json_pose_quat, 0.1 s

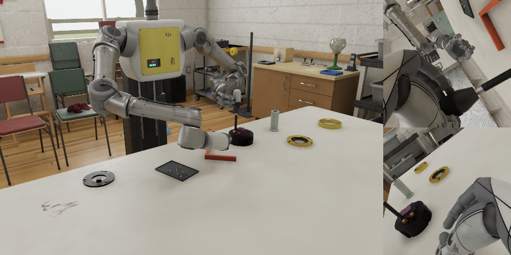R 567 4 96, -73 53 -43, 63 77 -10, 0, tips 18 39 122, 19 62 124, 7 47 81, -11 44 72. L 455 193 192, 98 18 -12, -18 98 0, 27, tips 15 -28 134, 25 -71 135, 7 -71 135, -11 -72 131. Base. Camera 1480 -739 583, -78 52 -35, 56 83 -2
{"right": {"position": [0.567, 0.004, 0.096], "rotation": [0.515, -0.307, -0.788, -0.137], "gripper": 0.000, "thumb": [0.018, 0.039, 0.122], "index": [0.019, 0.062, 0.124], "middle": [0.007, 0.047, 0.081], "ring": [-0.011, 0.044, 0.072]}, "left": {"position": [0.455, 0.193, 0.192], "rotation": [0.659, -0.066, 0.747, 0.061], "gripper": 0.027, "thumb": [0.015, -0.028, 0.134], "index": [0.025, -0.071, 0.135], "middle": [0.007, -0.071, 0.135], "ring": [-0.011, -0.072, 0.131]}, "base": [0.000, 0.000, 0.000]}

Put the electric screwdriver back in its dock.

{"right": {"thumb": [0.018, 0.039, 0.123], "ring": [-0.011, 0.043, 0.072]}, "left": {"position": [0.455, 0.193, 0.199], "rotation": [0.658, -0.067, 0.748, 0.061], "gripper": 0.012, "thumb": [0.013, -0.059, 0.123], "index": [0.023, -0.055, 0.129], "middle": [0.007, -0.062, 0.132], "ring": [-0.011, -0.066, 0.130]}}
